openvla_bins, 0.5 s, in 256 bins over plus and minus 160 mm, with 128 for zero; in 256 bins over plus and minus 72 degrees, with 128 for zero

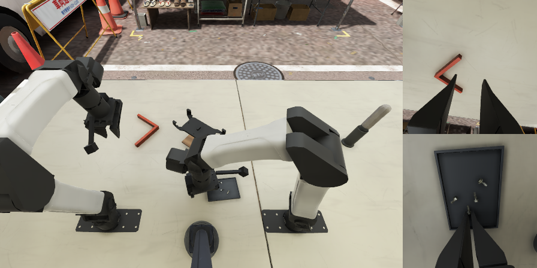R 46 191 644, 3 62 79, 24 76 -60, 6. L -302 5 608, 1 40 91, -100 0 1, 40. Camera 639, 0 -62 -78

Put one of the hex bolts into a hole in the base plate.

120 103 104 124 126 131 0 128 128 128 128 128 128 137
